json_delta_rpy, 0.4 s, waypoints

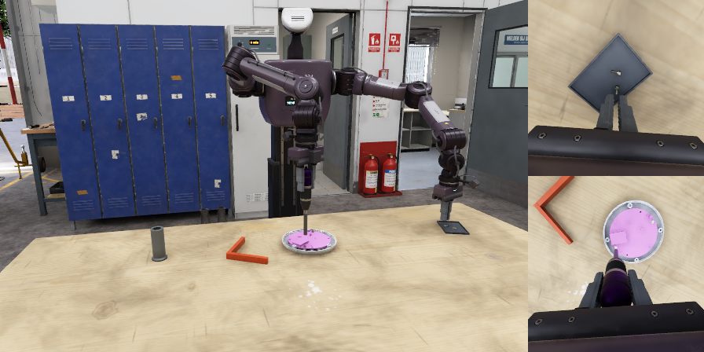R 596 -117 978, 1 0 -100, -50 86 0, 34. L 509 443 800, -1 0 -100, 34 -94 -1, 7. Base. Camera 1615 -442 1273, -95 18 -24, 19 98 -2

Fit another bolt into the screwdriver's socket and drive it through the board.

{"right": {"position": {"x": -0.1, "y": 0.0, "z": 1.0}, "grip": 0.00}, "left": {"position": {"x": 1.4, "y": -0.5, "z": -16.5}, "rotation": {"roll": -0.1, "pitch": 0.1, "yaw": -0.7}, "grip": 0.08}}
